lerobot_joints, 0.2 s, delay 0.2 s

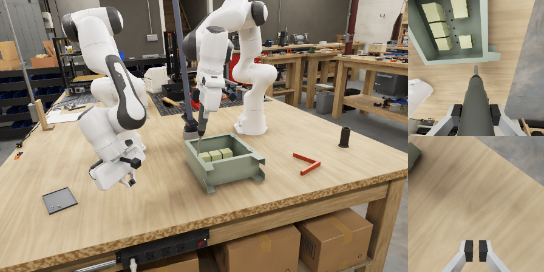R joints -28 17 27 143 54 17 -93, 541 -361 90, 21 36 -91, 65 -74 -15, 8. L joints 56 14 -17 106 18 59 -63, 516 -69 301, -9 -18 -98, 99 -7 -8, 37. Camera 1413 -333 582, -89 26 -37, 30 95 -5
{"right_j1.pos": -28.2, "right_j2.pos": 17.0, "right_j3.pos": 27.3, "right_j4.pos": 142.6, "right_j5.pos": 53.7, "right_j6.pos": 17.3, "right_j7.pos": -93.3, "right_grip.pos": 10, "left_j1.pos": 56.1, "left_j2.pos": 14.0, "left_j3.pos": -16.7, "left_j4.pos": 106.3, "left_j5.pos": 17.9, "left_j6.pos": 58.7, "left_j7.pos": -62.9, "left_grip.pos": 46}

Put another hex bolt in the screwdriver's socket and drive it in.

{"right_j1.pos": -25.4, "right_j2.pos": 18.0, "right_j3.pos": 17.9, "right_j4.pos": 138.9, "right_j5.pos": 50.2, "right_j6.pos": 21.1, "right_j7.pos": -63.0, "right_grip.pos": 11, "left_j1.pos": 59.2, "left_j2.pos": 8.5, "left_j3.pos": -17.6, "left_j4.pos": 115.6, "left_j5.pos": 4.0, "left_j6.pos": 55.8, "left_j7.pos": -54.3, "left_grip.pos": 34}
